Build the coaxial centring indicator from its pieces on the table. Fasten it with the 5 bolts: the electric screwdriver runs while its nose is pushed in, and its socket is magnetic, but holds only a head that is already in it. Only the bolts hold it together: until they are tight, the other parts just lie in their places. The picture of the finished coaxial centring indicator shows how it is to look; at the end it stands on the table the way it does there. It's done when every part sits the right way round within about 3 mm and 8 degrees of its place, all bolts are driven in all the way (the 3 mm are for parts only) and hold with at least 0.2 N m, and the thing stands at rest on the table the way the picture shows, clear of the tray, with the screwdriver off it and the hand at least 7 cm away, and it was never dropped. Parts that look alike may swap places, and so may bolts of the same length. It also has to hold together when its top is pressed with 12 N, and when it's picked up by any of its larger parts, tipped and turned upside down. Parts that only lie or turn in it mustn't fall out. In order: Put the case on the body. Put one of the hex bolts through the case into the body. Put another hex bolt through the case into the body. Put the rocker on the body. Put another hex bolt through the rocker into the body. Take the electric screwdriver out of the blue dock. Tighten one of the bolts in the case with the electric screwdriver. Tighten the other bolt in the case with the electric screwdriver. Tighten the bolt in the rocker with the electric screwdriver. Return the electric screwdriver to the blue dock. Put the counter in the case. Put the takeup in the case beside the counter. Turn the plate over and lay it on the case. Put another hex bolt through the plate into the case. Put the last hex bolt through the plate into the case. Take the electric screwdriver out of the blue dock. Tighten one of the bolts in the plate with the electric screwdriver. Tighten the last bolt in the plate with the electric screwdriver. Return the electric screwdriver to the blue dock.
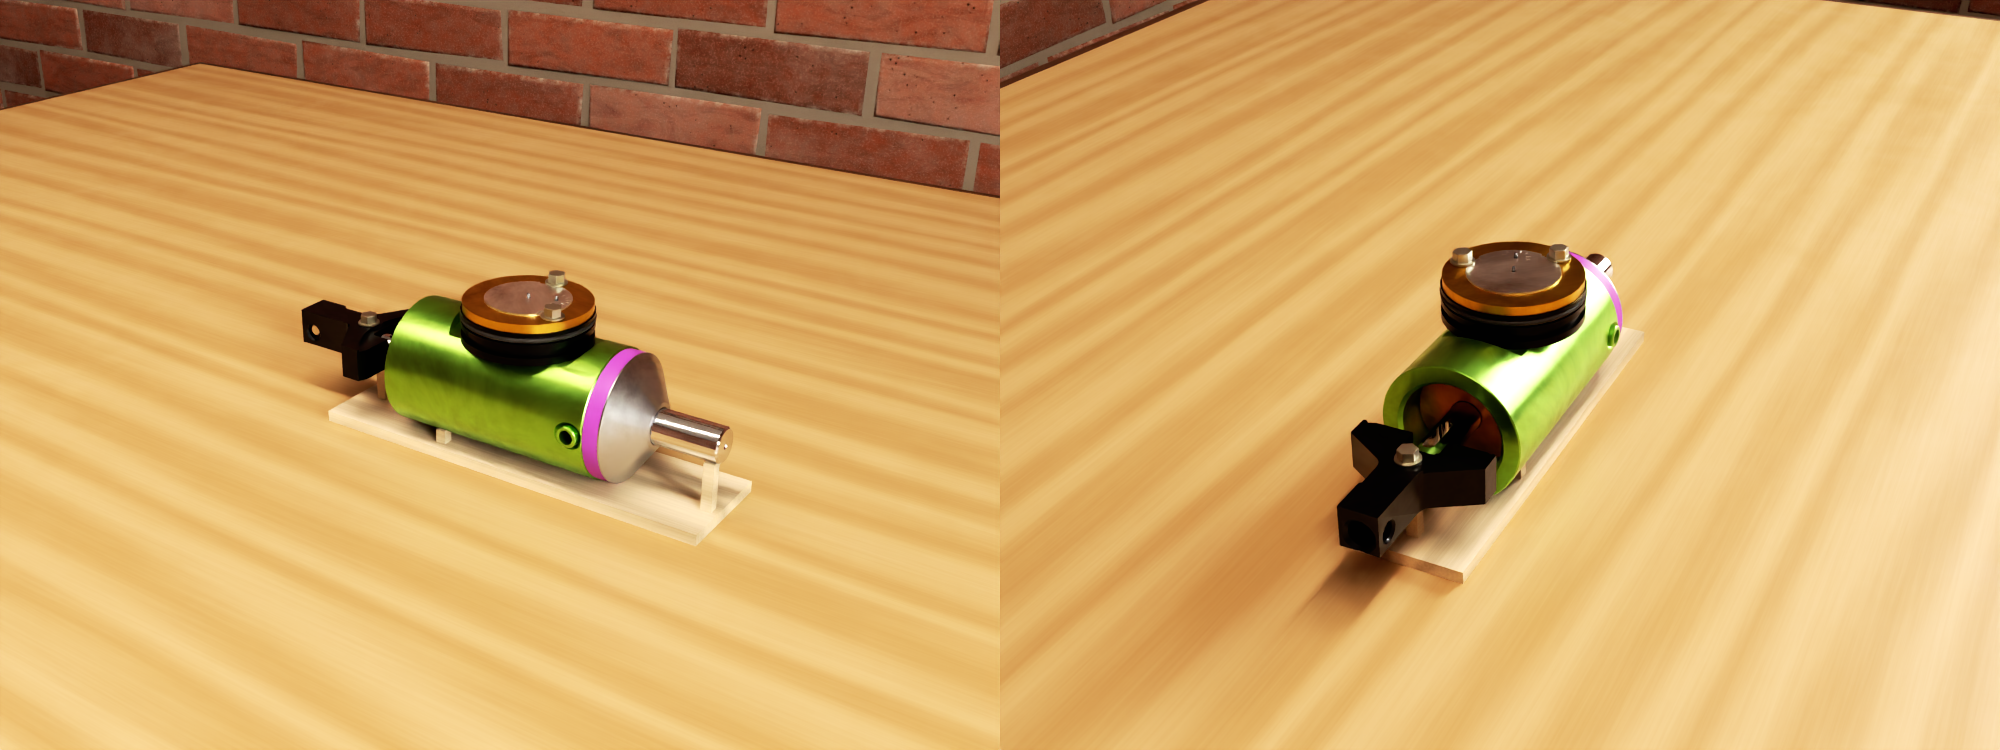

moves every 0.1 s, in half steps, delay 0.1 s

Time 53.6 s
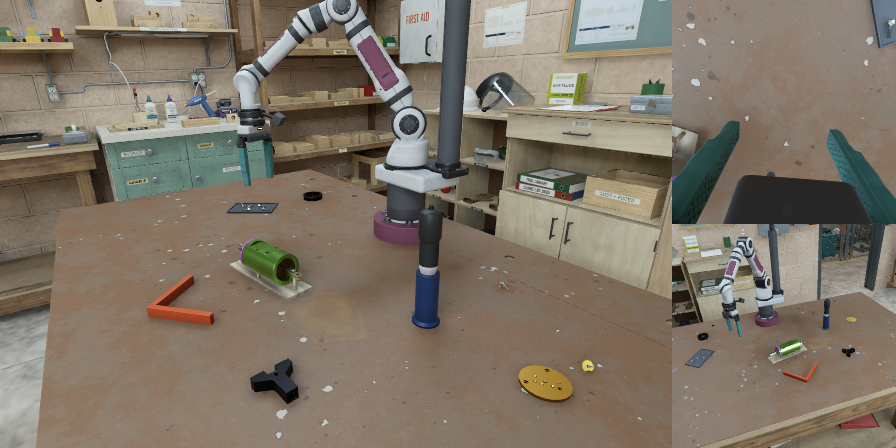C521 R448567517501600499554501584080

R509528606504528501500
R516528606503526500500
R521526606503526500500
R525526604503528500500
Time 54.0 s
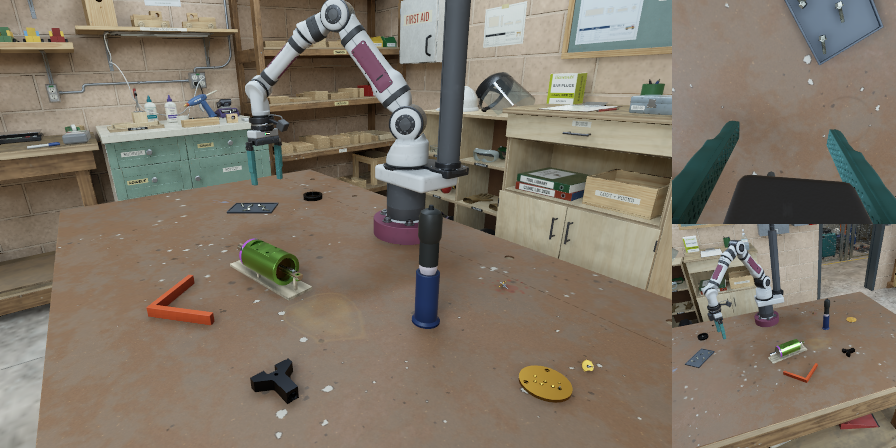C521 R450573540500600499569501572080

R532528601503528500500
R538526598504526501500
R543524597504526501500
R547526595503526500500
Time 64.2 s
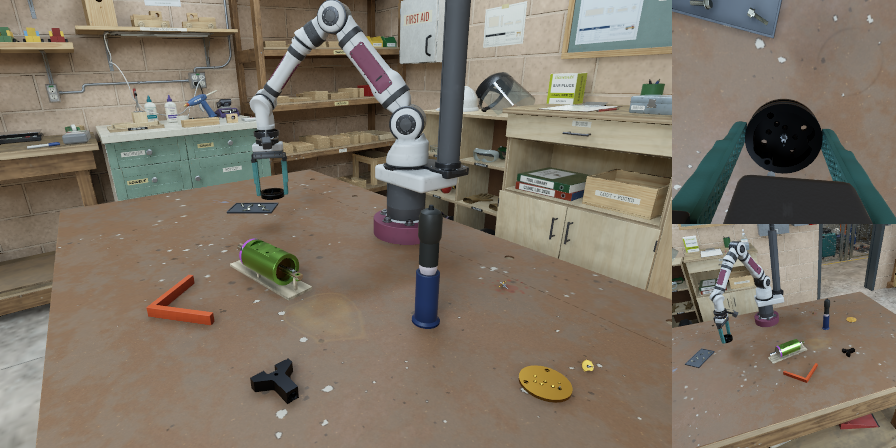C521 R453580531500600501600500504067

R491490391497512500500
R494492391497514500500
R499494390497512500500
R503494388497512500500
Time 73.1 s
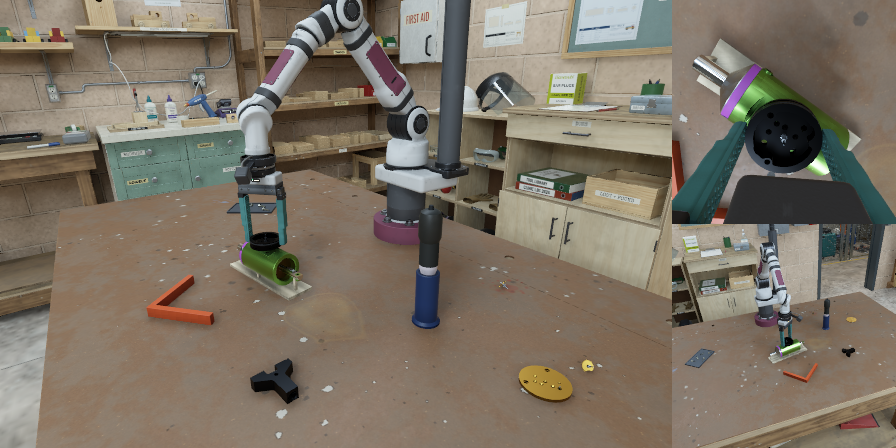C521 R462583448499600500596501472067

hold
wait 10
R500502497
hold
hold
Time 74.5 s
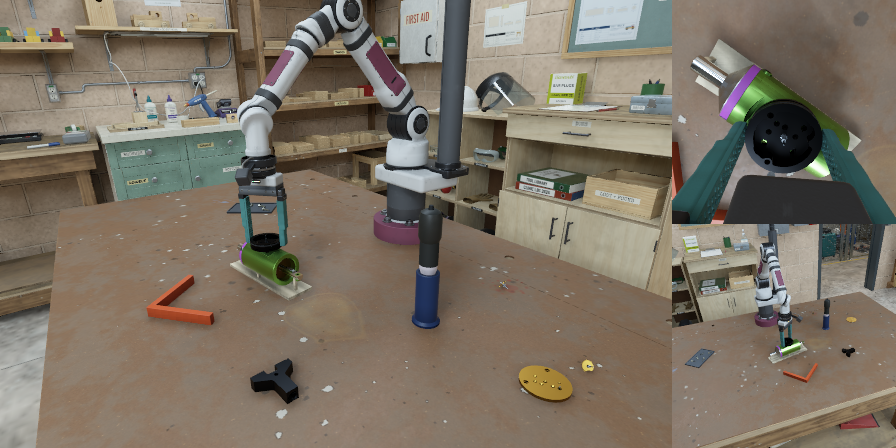C521 R462583448499600500596501472067

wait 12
R498500499
hold
R501502498
R501504498
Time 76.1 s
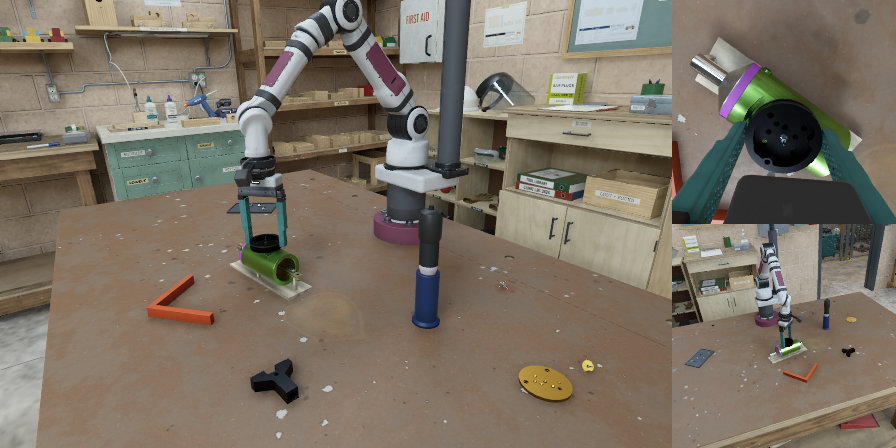C521 R462583447499600500596501472067

R500506500
R500504500498502499500
R500504500
R500504500500500500500
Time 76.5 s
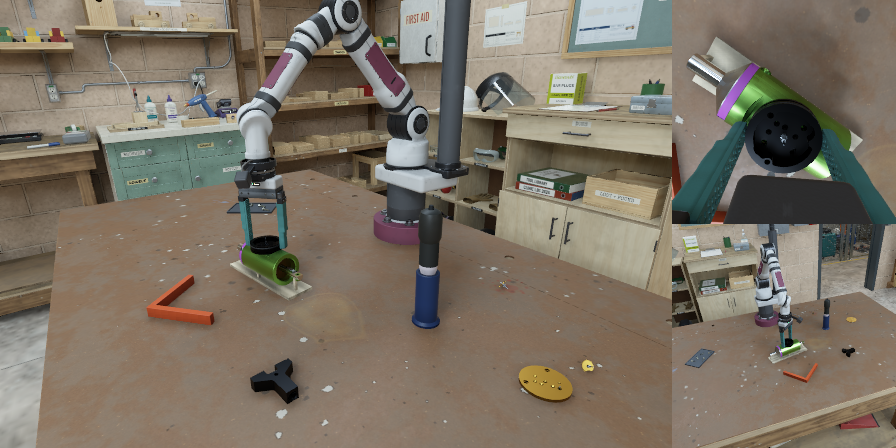C521 R462584447500600499596500471067

hold
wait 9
R500504500500500500514
R500504500500500500511
R500502500
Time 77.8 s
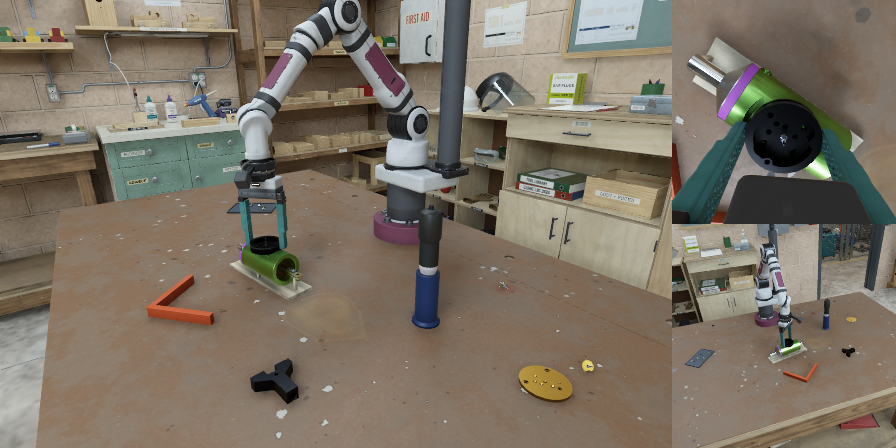C521 R462585447500600500596500472067

hold
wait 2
R500498500
R502484501
R500468500
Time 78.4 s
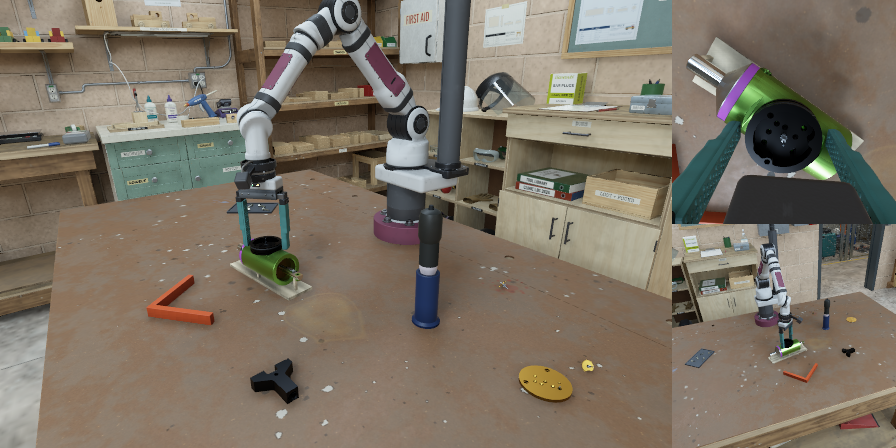C521 R462585447499600500596500472078

R500462500
R501464498
R500476500
R500492500
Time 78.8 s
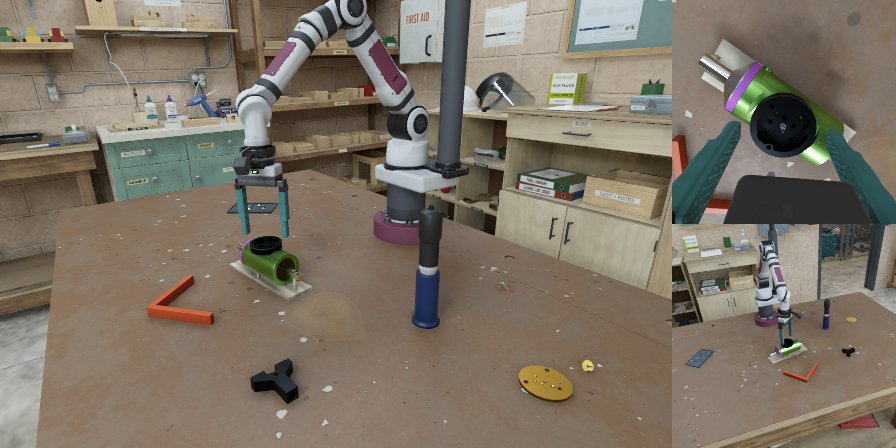C521 R462577447499600499596500472078

hold
hold
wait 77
R498500506500502500460
R495500516500506500460
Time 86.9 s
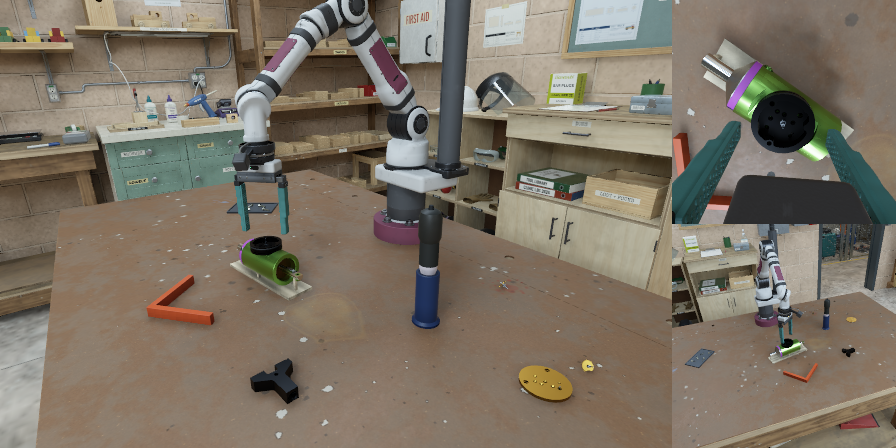C521 R462576447500600500596500472078

R489500534500514500460
R483498558500522500500
R478498580500530500500
R479500595503538500500
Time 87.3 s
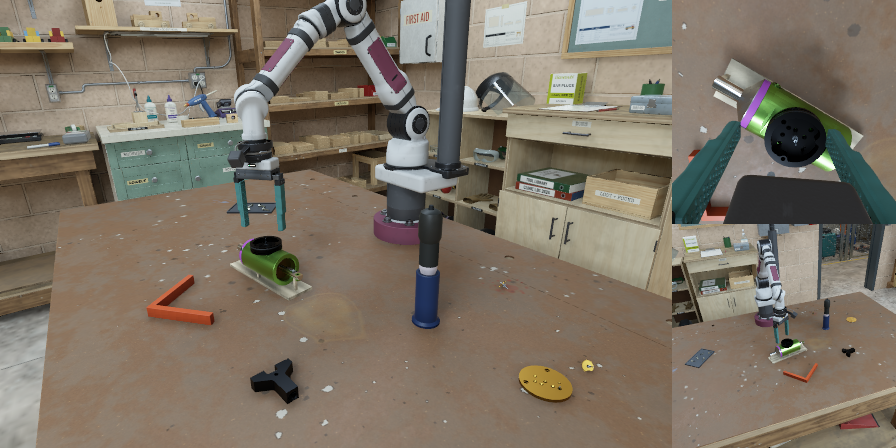C521 R460576455500600499593500462078

R478504602503542500500
R479506605503542500460
R480506606503542500470
R477506607504544501500
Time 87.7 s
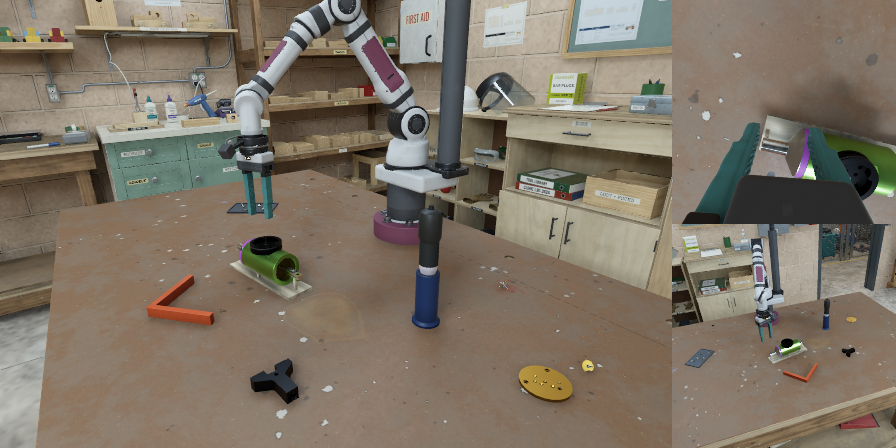C521 R455577476500600498577499437037

R476506606504544501500
R476504606503542500500
R476506606503542500500
R477510604503542500500
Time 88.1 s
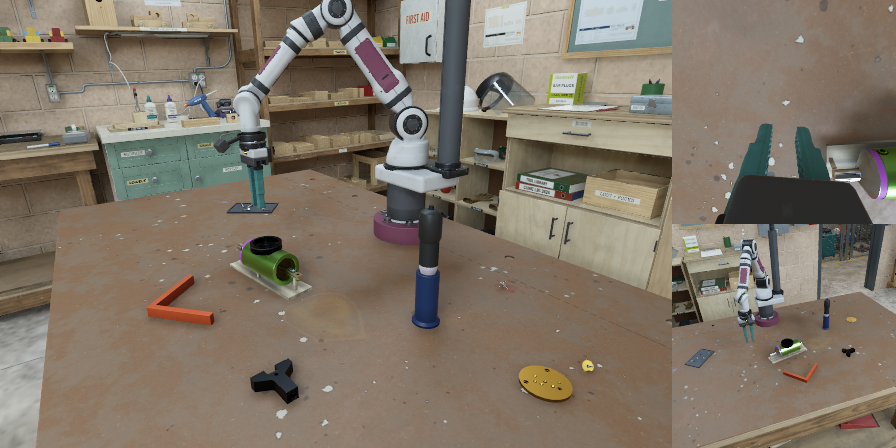C521 R449578499500600499553499415021

R477512604503540500500
R476514606504538501500
R476516606504536501500
R477516604503534500500
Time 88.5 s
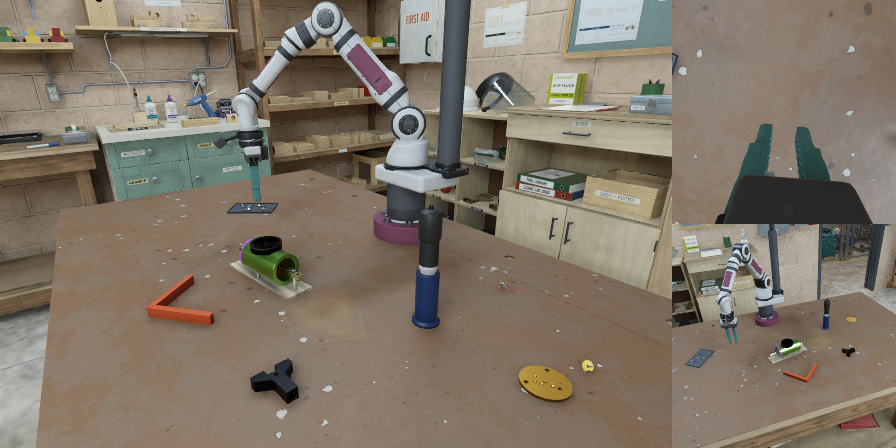C521 R444580521500600499526499403021

R480516604503534500500
R479518605503532502500
R479518605503530502500
R480514606503530500500
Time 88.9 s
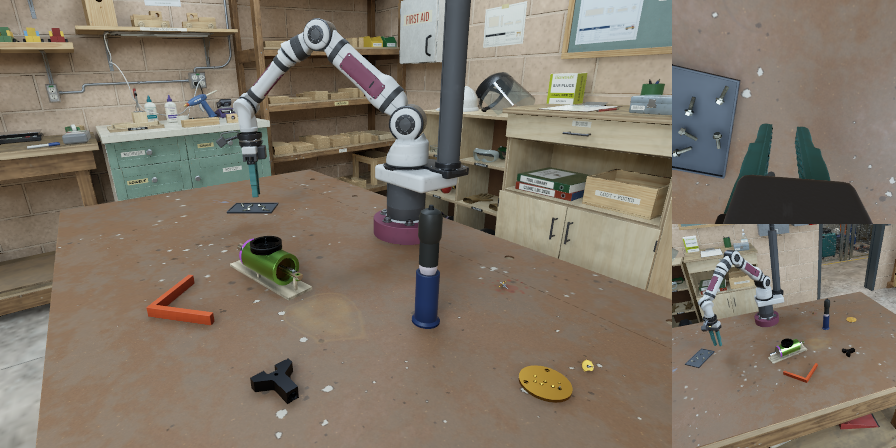C521 R439584543500600499501499400021

R485512600503528500500
R491512587503524502500
R495512568503518502500
R498508544503512500500
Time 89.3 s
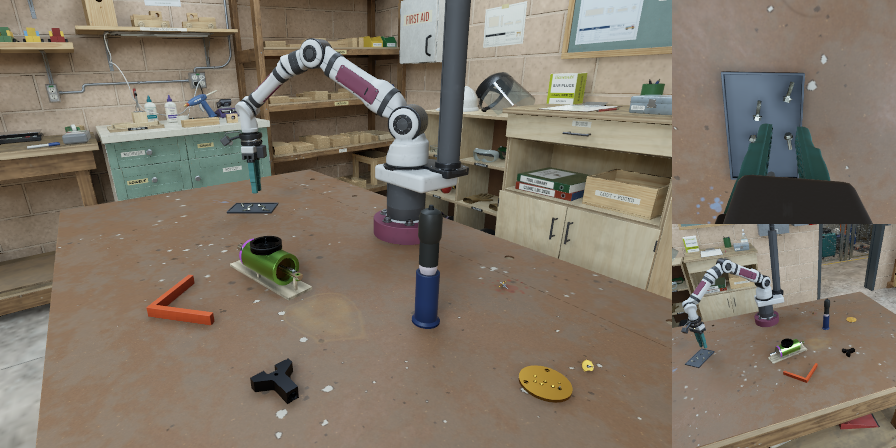C521 R436587564500600499480499402021

R499504524
R497502510502502501500
hold
R500500500
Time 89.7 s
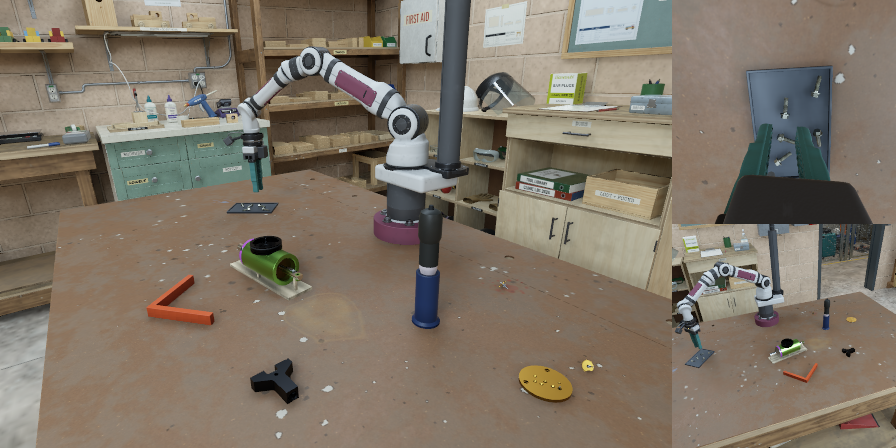C521 R435588570500600500475500403021

hold
hold
hold
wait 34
R498504499
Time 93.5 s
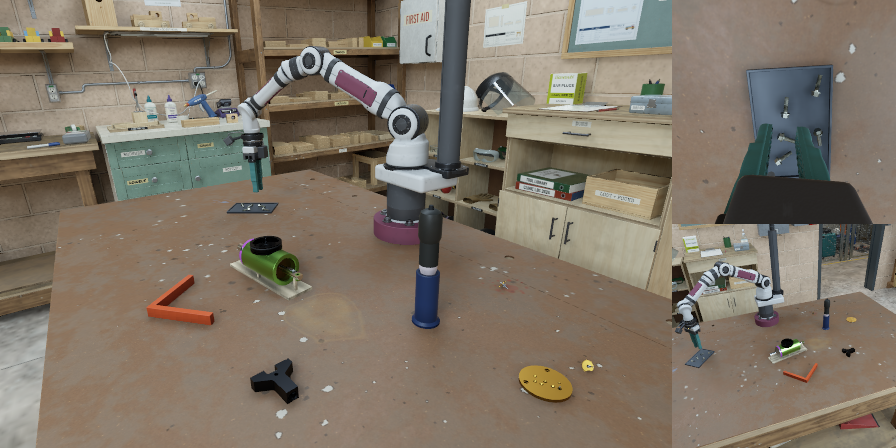C521 R435588570500600500475500403021

R497510500
R497520500
R500530500
R500536500
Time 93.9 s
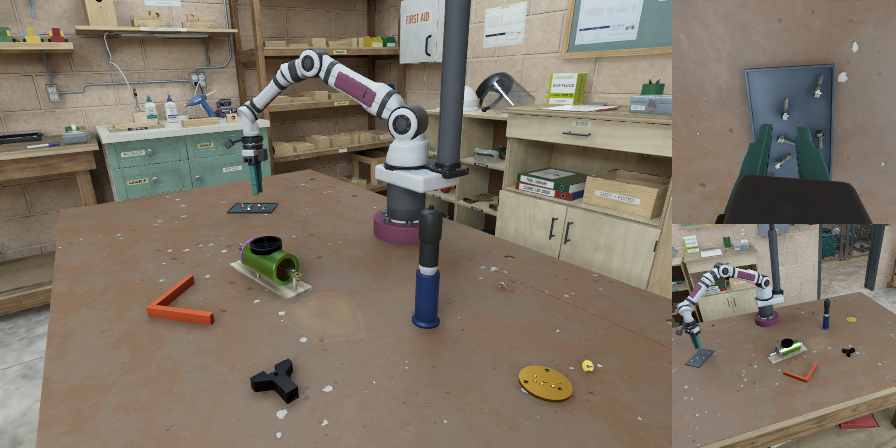C521 R435591570500600500475500403021

R497536500500498500500
R497534500
R498528499
R498518499
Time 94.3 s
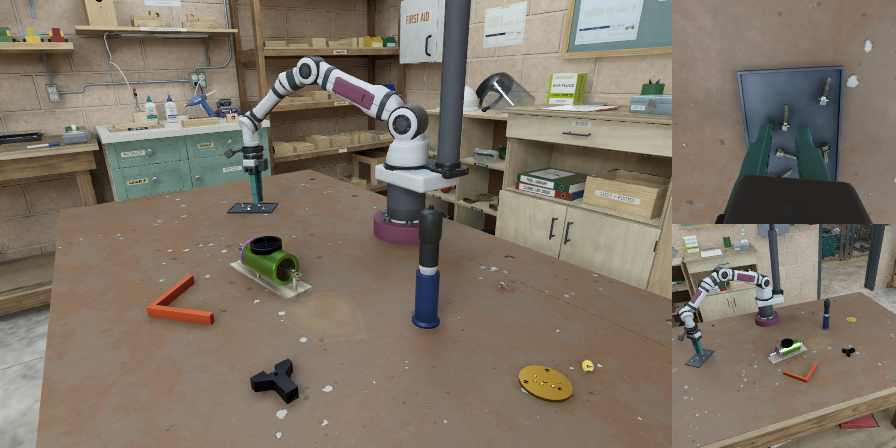C521 R435599570500600500476500403021

R500512500
R500508500
R500508500
R500506500
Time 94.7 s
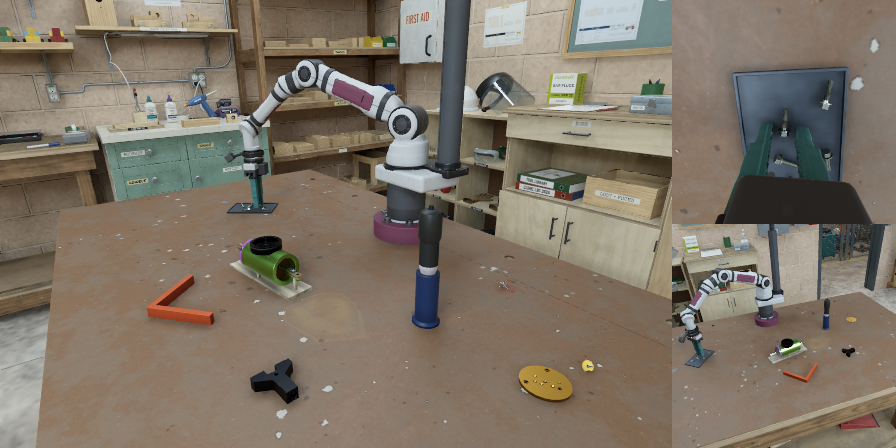C521 R435601570500600500476500403021

R500506500
hold
R500504500
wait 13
R500502500
R500500500
R500498500500500500479
hold
hold
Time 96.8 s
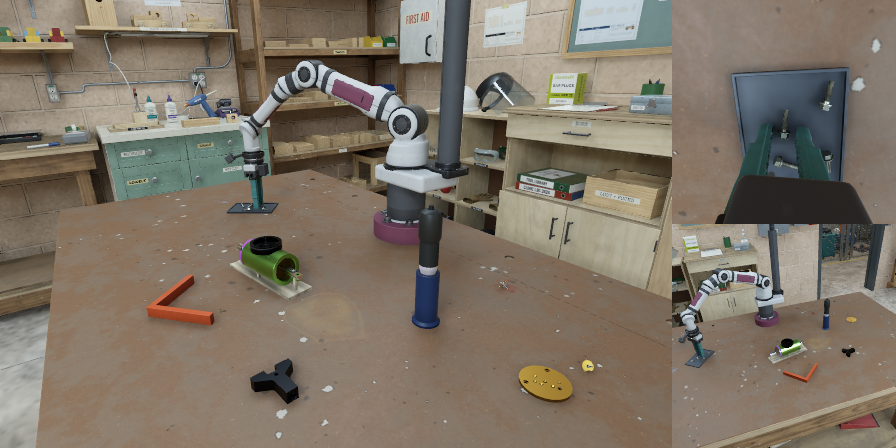C521 R435602570500600500476500403021

hold
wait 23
R500498500
R498492499
R499484494500498500500
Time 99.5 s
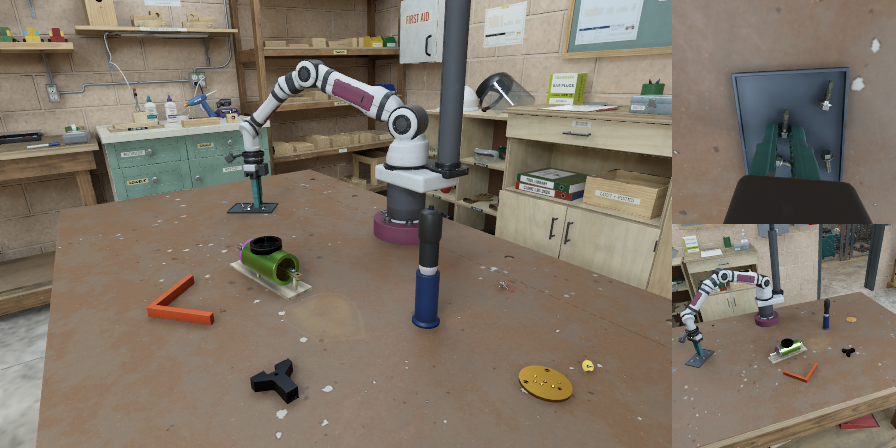C521 R435601570500600500476500403011

R501476486498494503500
R501470473495490506500
R500464454494482511500
R501464434490474513500
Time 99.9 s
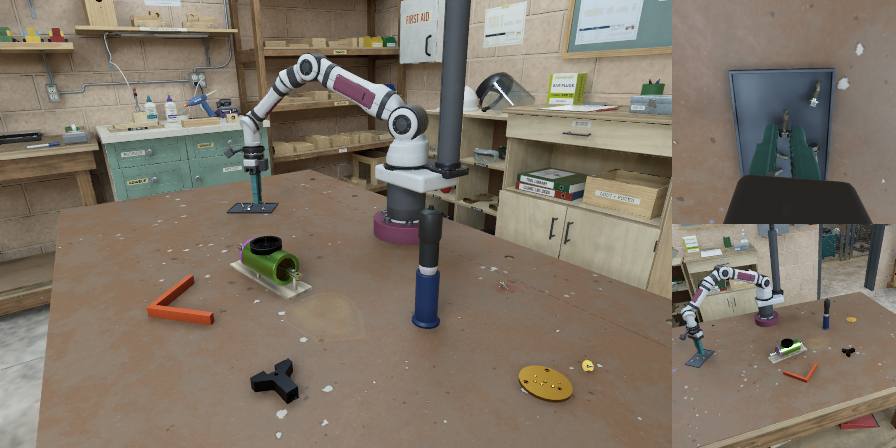C521 R435596566496600498481498402011

R503466418486466517500
R506468408484462520500
R507470404481458521500
R508470399478456521500
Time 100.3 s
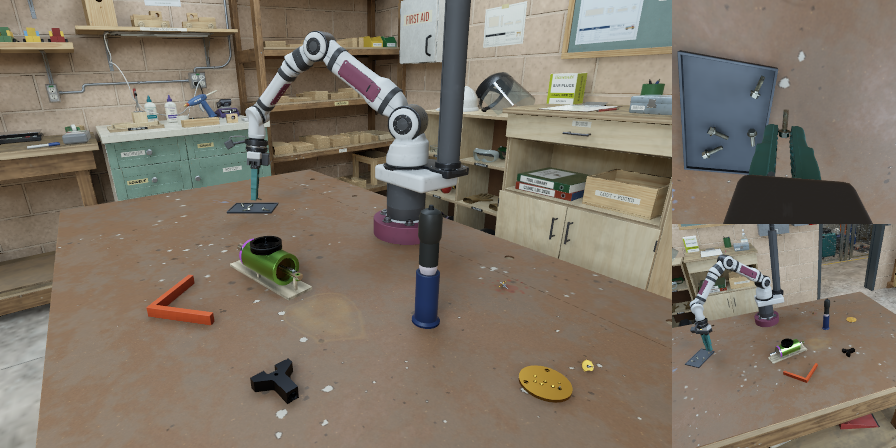C521 R436589550486598489504490401011

R509468398477454523500
R510468396477452523500
R512468397476450522500
R513470396473448522500
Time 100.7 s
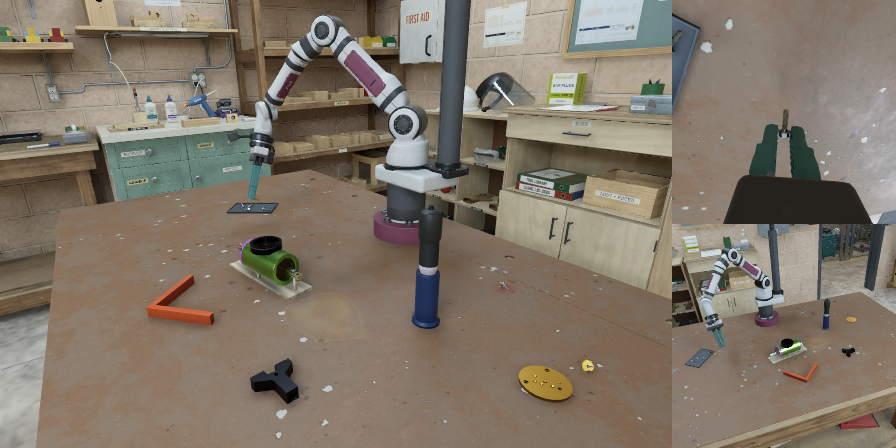C521 R438582529477592469539480410011

R514472394470446522500
R517474397468444521500
R518476400466444521500
R518478400466444521500
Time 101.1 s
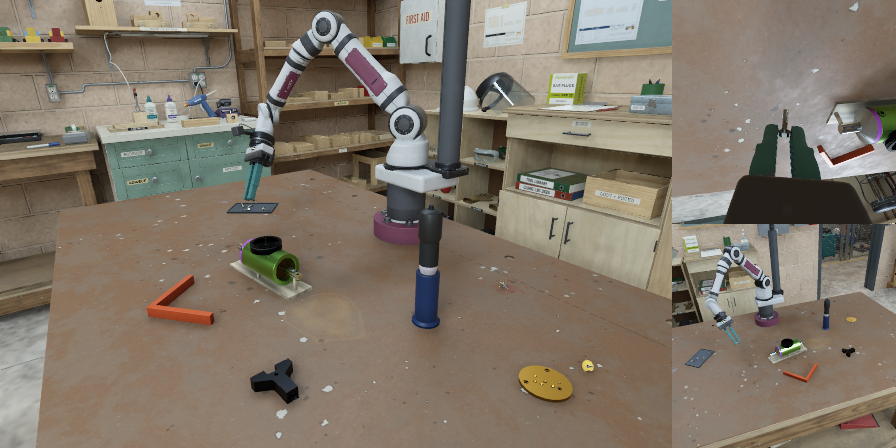C521 R442576504483578440577473442011

R520480404465446518500
R520484406465446516500
R521488408463446514500
R525492410465446513500
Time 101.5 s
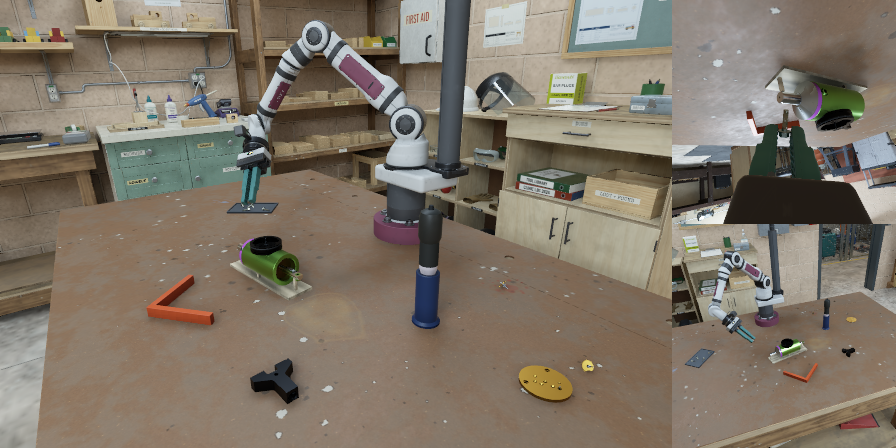C521 R446572486499562422594474479011

R524496414466448511500
R523500419464450510500
R522504420464450507500
R520508422467452507500
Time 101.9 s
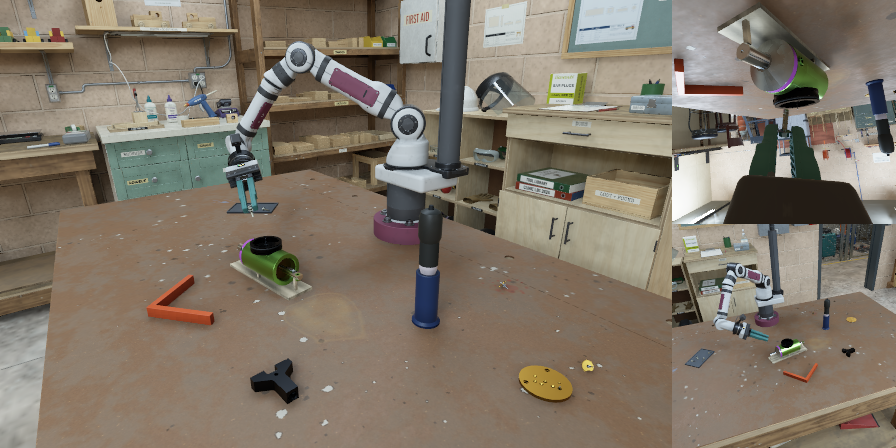C521 R451571467528542414596482522011

R521508428469458504500
R519510436472464503500
R516510447478470503500
R514510460483476502500
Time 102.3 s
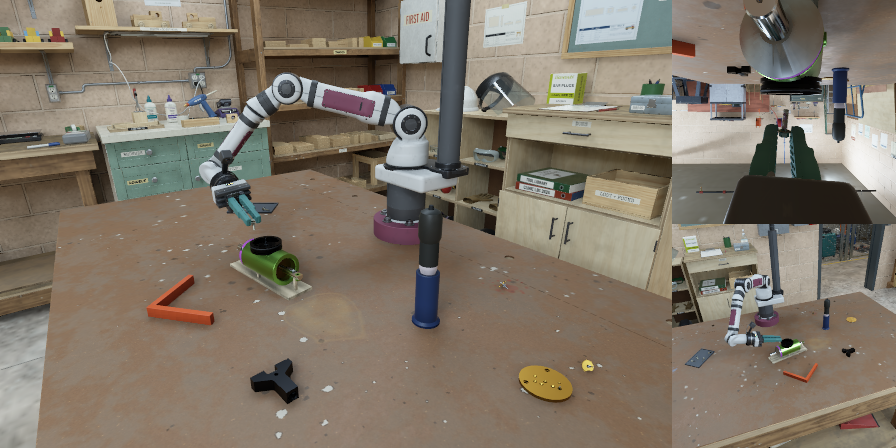C521 R456573452555525420583494555011

R511510473487484500500
R507508485493492499500
R502504494
hold
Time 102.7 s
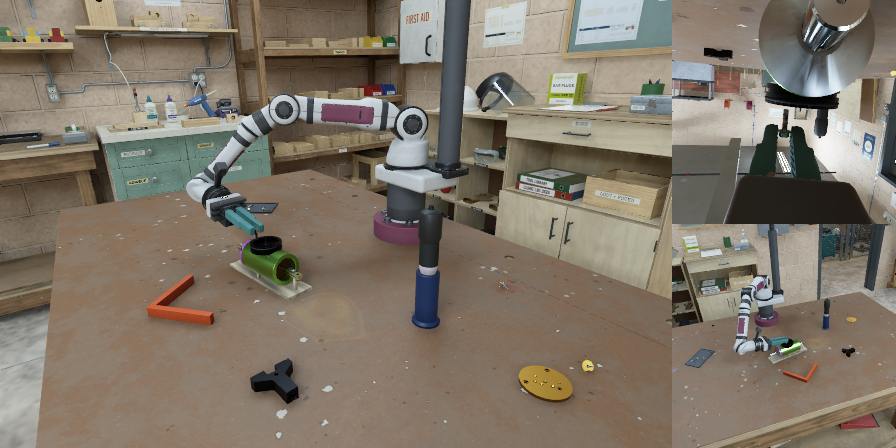C521 R458575446565517426575500566011

R500500500
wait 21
R500502500
R498506499
R498510499501500498500
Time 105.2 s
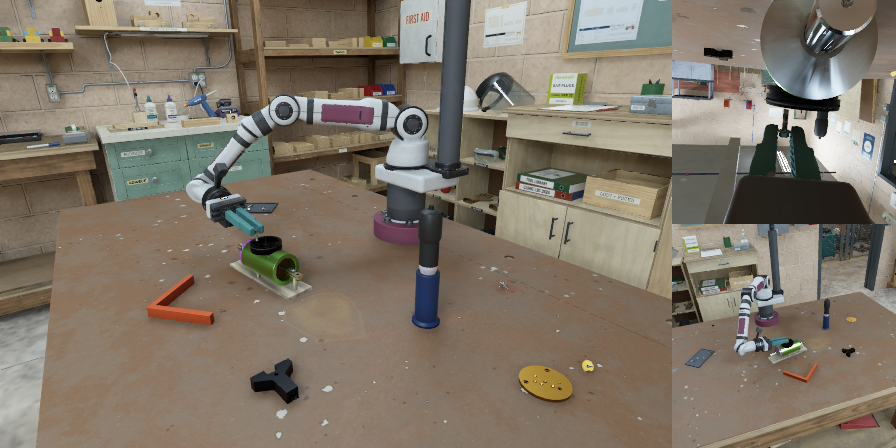C521 R458575446565517426575500566011

R498512499
R498512499
R498508499
R500506500
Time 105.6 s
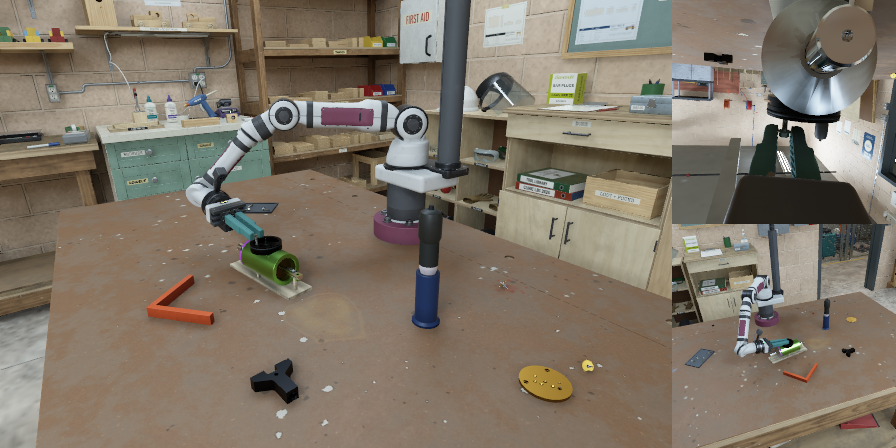C521 R458578445566517426575499566011

hold
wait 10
R500500497
hold
R500500500
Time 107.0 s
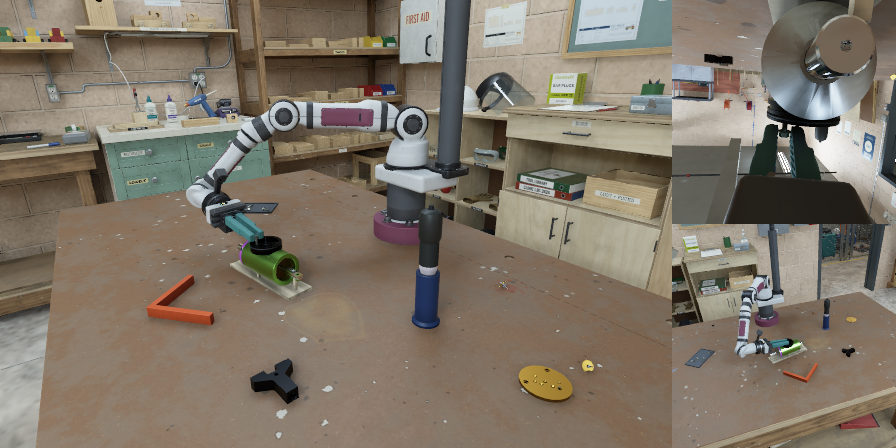C521 R458578445565517426575499566011

hold
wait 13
R499502502
R499506502
R500506500
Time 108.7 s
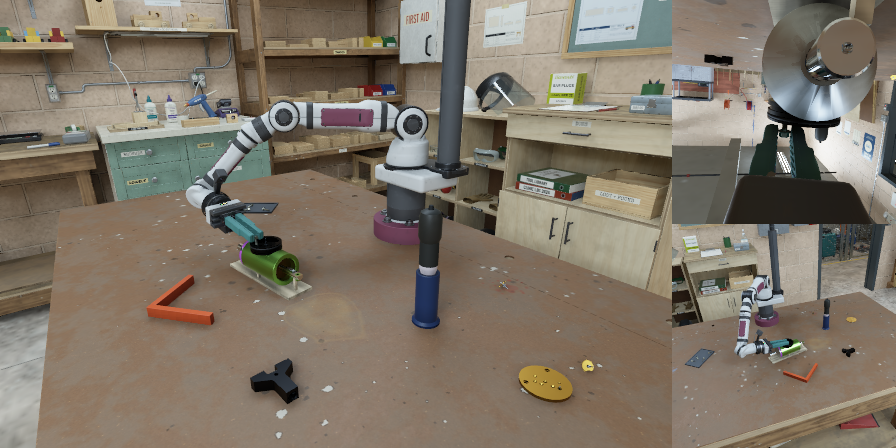C521 R458579445565517426575499566011

R500504500
R500504500
hold
hold
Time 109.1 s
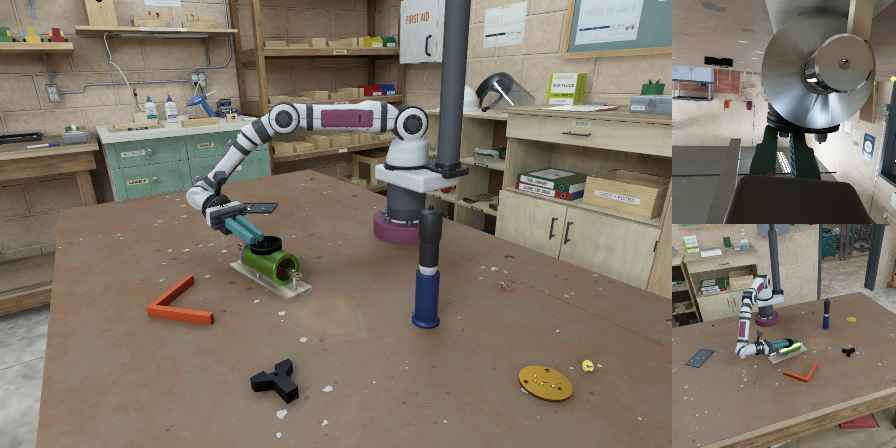C521 R458580445565517426575499566011

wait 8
R500500500500500500515
R500500500500500500504
hold
hold
hold
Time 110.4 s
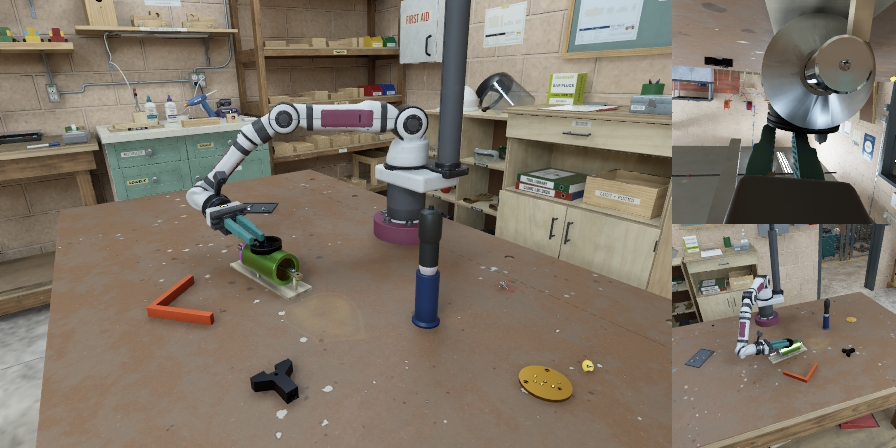C521 R458580445565517426575499566015

hold
hold
R496496502
R492490507
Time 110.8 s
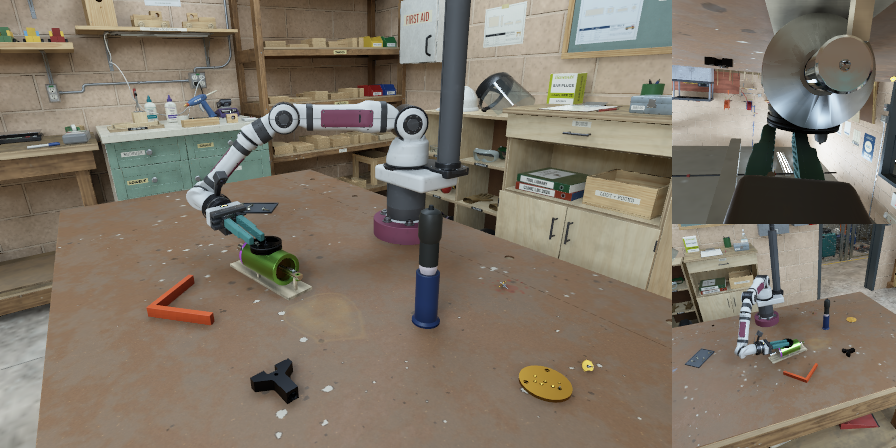C521 R458579445565517426575499566015

R488478516
R483466522
R484464520
R486472517
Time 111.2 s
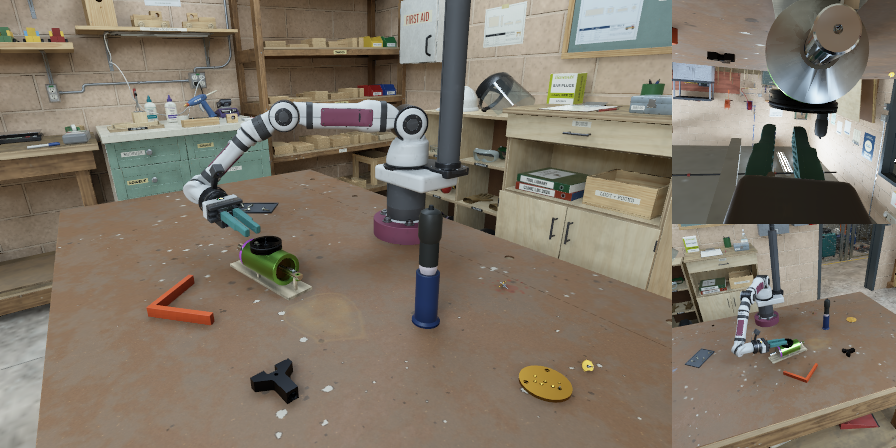C521 R455575448565518426575499566015

R491484511
hold
hold
hold
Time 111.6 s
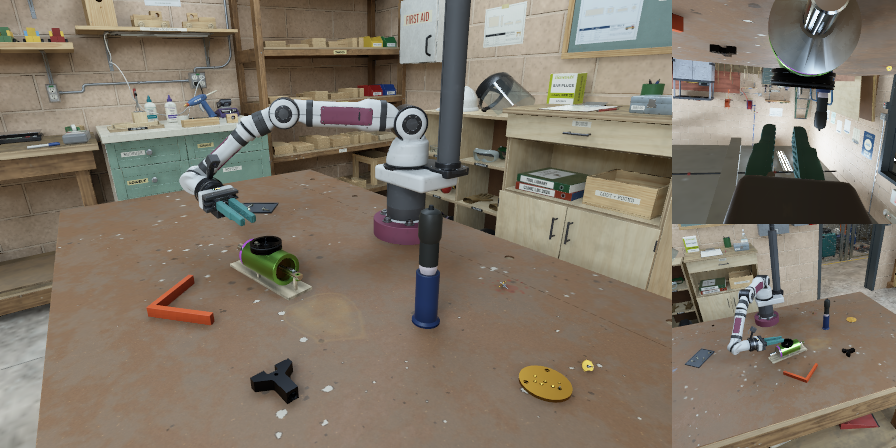C521 R453571451565518426575499566015

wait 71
R498500506499500504506
R495502516499498512500
R491506534498496522500
R487510556497494536500
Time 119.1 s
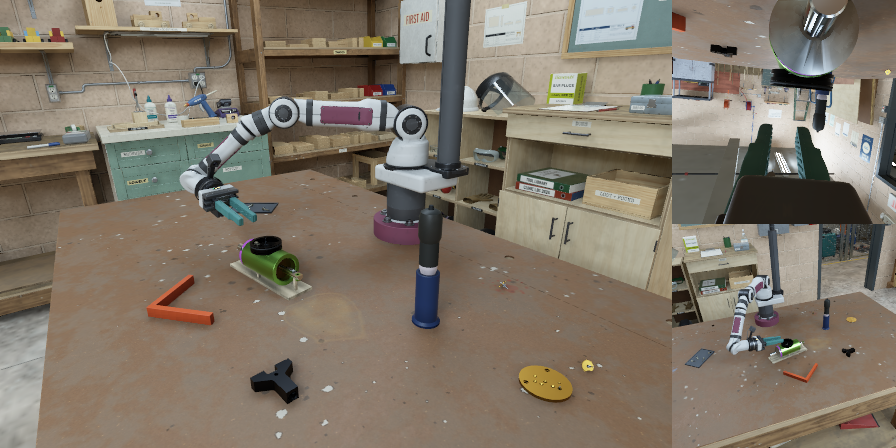C521 R453571452565519427575502567021

R485514575495490549500
R485518590496484558500
R485520600498480562500
R483520603499476563500
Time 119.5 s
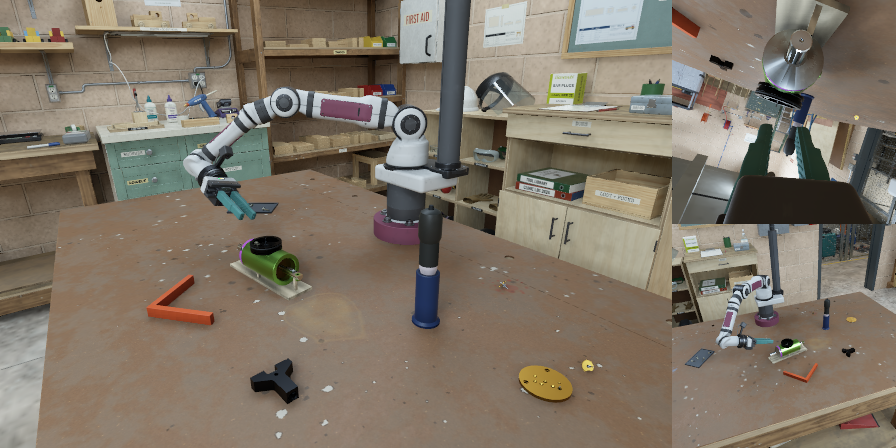C521 R449574468560538430564529571021

R478518602500474561500
R478518600504472559500
R477518601507470556500
R479516605509468553500
